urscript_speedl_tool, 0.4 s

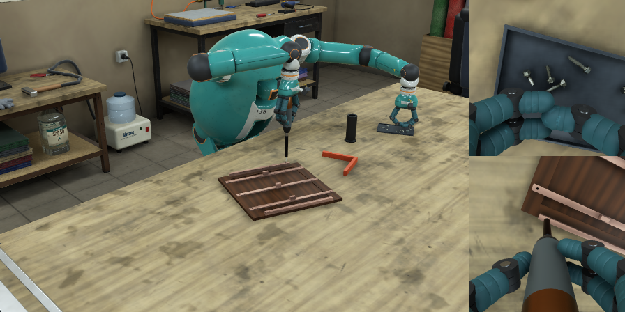R 177 628 1706, -2 100 -1, -66 -2 -75, 21, tips 0 -20 145, 12 17 145, -12 19 146. L 699 798 2060, -1 100 0, -99 -1 13, 0, tips 0 5 128, 12 -3 129, -12 -3 129. Base. Camera 813, 0 41 91, 100 1 0

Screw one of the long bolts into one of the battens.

speedl(in_tool([0.000, 0.000, 0.000, 0.00, 0.00, 0.00]), a=5) # right
rq_move(243) # right
set_thumb([0.000, 0.000, 0.000]) # right
set_index([0.000, 0.002, 0.003]) # right
set_middle([0.000, 0.000, 0.000]) # right
speedl(in_tool([0.000, 0.000, -0.001, 0.00, 0.00, 0.00]), a=5) # left
rq_move(255) # left
set_thumb([0.000, 0.004, 0.001]) # left
set_index([0.000, -0.003, 0.002]) # left
set_middle([0.000, -0.003, 0.003]) # left
set_base([0.000, 0.000, 0.000])
